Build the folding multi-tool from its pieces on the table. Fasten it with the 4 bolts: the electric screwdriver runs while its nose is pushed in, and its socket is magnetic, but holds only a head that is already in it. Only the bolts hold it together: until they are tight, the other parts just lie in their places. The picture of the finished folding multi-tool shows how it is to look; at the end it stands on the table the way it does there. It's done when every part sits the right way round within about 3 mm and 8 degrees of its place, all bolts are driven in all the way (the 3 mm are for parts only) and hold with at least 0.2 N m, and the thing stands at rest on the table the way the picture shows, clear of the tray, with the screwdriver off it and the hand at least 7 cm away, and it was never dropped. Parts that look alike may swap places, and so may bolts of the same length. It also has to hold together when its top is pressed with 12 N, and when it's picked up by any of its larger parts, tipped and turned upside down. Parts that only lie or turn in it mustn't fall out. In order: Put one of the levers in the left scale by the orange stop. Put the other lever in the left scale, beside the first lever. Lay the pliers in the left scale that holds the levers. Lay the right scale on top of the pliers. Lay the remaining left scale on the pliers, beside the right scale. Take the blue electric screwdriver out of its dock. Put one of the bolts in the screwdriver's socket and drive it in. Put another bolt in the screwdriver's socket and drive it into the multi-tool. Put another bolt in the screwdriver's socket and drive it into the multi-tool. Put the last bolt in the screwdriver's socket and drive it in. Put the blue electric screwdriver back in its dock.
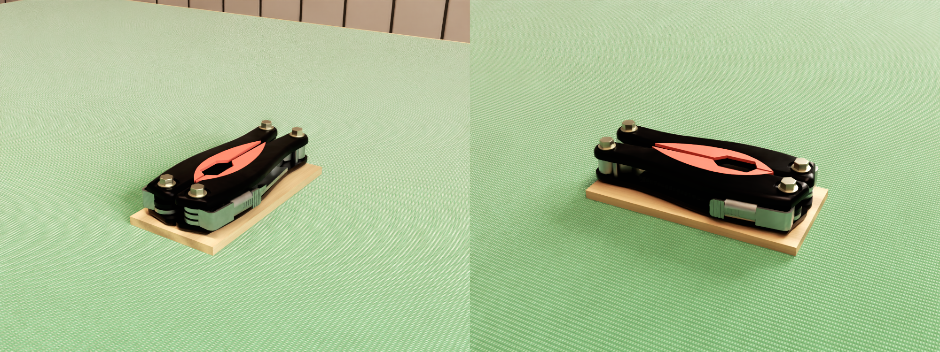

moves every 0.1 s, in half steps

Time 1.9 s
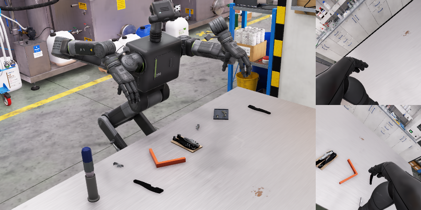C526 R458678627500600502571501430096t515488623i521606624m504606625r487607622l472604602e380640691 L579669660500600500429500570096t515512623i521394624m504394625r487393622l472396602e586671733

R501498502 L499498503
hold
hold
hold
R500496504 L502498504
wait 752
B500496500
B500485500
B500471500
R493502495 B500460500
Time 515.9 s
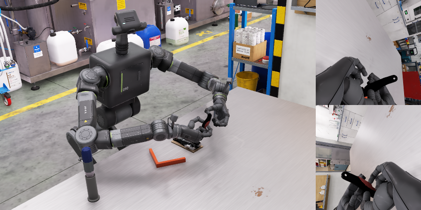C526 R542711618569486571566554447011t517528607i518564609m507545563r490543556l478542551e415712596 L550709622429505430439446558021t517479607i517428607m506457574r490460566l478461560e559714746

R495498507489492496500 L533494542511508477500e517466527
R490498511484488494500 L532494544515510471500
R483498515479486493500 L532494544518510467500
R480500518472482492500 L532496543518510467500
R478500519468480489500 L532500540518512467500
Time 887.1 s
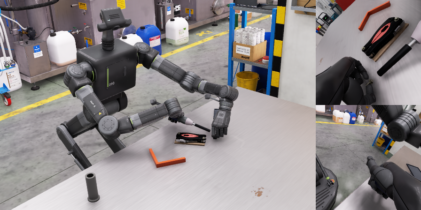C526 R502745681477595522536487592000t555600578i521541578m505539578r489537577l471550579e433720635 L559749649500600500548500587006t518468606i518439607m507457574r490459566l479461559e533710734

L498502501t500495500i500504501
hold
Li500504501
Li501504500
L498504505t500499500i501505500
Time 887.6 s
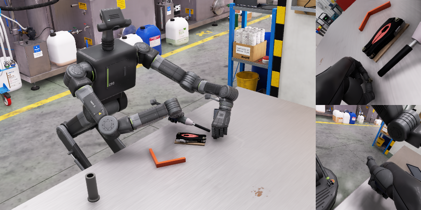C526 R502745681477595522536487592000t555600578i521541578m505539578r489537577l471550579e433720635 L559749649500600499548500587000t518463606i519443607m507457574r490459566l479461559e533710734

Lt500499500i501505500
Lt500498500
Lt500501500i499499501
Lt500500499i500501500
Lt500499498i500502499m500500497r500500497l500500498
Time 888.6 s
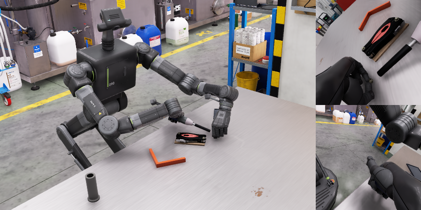C526 R502745681477595522536487592000t555600578i521541578m505539578r489537577l471550579e433720635 L559749649500600499548501588000t517463606i519447606m507457569r490459561l479460555e531712733

Lr500499498l500499498
Lm500499498
Lt500498499l500499499
hold
hold
hold
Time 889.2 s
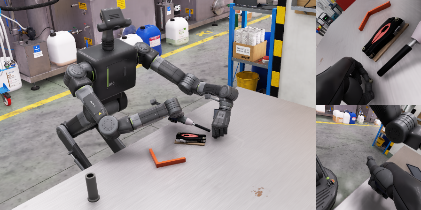C526 R502745681477595522536487592000t555600578i521541578m505539578r489537577l471550579e433720635 L559749649500600499548500588000t517462605i519447607m507456566r490459559l479459554e531712732

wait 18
Lt501496499i501503499r499499499
Lt501495498i501504498m500500498r499499498l500500499
Lt501494498m500500497l500499498
Li501505498r500499498
Lr500499498
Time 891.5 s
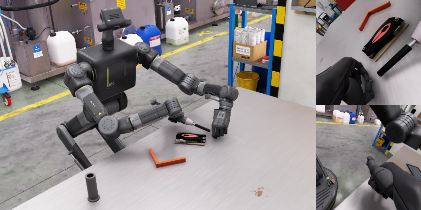C526 R502745681477595522536487592000t555600578i521541578m505539578r489537577l471550579e433720635 L559749649500600499548500588000t518461605i520447607m507456564r490458558l478458552e531712732

Lm500499499l500500499
hold
Lt501496498
hold
R498490501 L498500501
R498482501 L498494501
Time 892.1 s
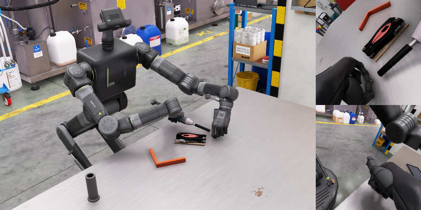C526 R502745681477595522536487592000t555600578i521541578m505539578r489537577l471550579e433720635 L559749649500600500548500588000t518461605i520447607m507455563r490457556l478458551e531712732

R505474497 L500484500
R514470491 L503474496500498500500t501495498i500505497
R521478488499502498500 L508474494500494500500i500506497
R522490485497504499500 L511486490500492500500
R520510486 L514502487500490500500
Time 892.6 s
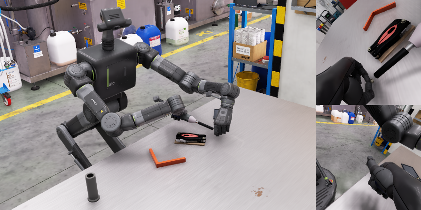C526 R507741679477595522538488592000t555600578i521541578m505539578r489537577l471550579e437717635 L562746648500600500545500589000t518461606i519448608m507455563r490457556l478458551e532709731

R516520488496502497500 L515512484500492500500
R508524494 L509516491500494500500
R502518495 L504514498
R497508499 L499510503
L498508501
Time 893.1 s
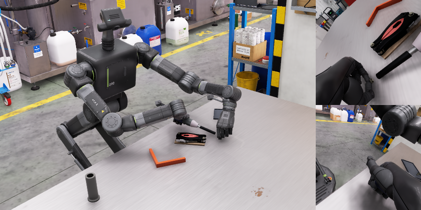C526 R508746677478595521538489592000t555600578i521541578m505539578r489537577l471550579e438717636 L564749646500600500541500591000t518461605i519448608m507455563r490457556l478458551e531708728

Lt500495498
R499496498
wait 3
R498496501
hold
Li501506496
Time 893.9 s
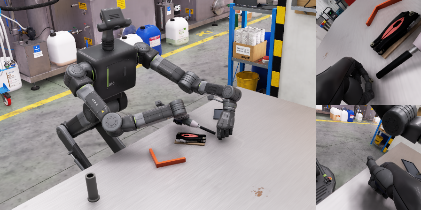C526 R508746677478595521538489592000t555600578i521541578m505539578r489537577l471550579e438717636 L564749646500600500542500591000t518461605i519448608m507455563r490457556l478458551e531707728

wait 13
Lt500496499
hold
hold
hold
hold
hold
hold
hold
hold
hold
hold
Li501506495
hold
hold
hold
hold
hold
hold
hold
hold
hold
Li502507496
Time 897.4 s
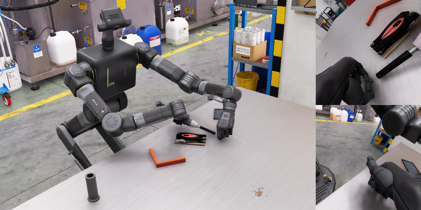C526 R508746677478595521538489592000t555600578i521541578m505539578r489537577l471550579e438718636 L564749646500600500542500591000t518461605i519447607m507455563r490457556l478458551e531707728

hold
hold
hold
Lt500496499
R499496498
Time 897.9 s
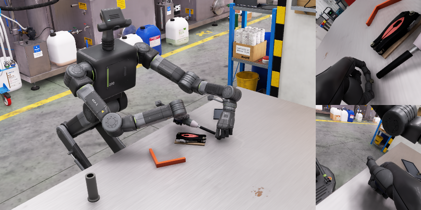C526 R508746677478595521538489592000t555600578i521541578m505539578r489537577l471550579e438718636 L564749646500600500541500591000t518462606i522448607m507455563r490457556l478458551e531707728

R502498490501498497500
R505502482501496497500
R505504478501494497500 Lt501496499
R505504478499492498500
R503502483
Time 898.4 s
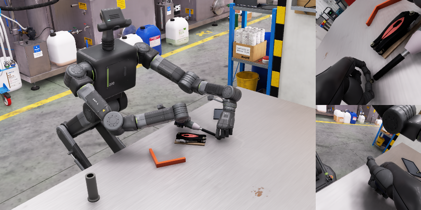C526 R510748673477595521534488593000t555600578i521541578m505539578r489537577l471550579e439716637 L564749646500600500541500591000t518462606i522448607m507455563r490457556l478458551e531707728

R505500491498498496500 L495500504
R505498496
R505496496
R505496496
R505498497 Li499507495
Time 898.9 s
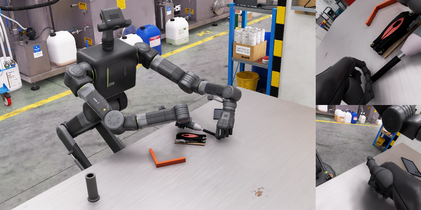C526 R511749672478595521533487593000t555600578i521541578m505539578r489537577l471550580e441715638 L564749646500600500541500591000t517462606i522448607m507455563r490457556l478458551e531708728

R507498497 Lt502496499
R506498495
R507498492
R507498492 Lt503495498
R507496492
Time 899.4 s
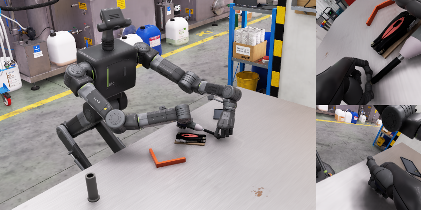C526 R513749671478595520533487594000t555600578i521541578m505539578r489538577l471551580e442714638 L564749646500600500541500591000t517462606i524450606m507455563r490457556l478458551e531707728

hold
R506496495
Li496505497
hold
R505498496 Lt504494498
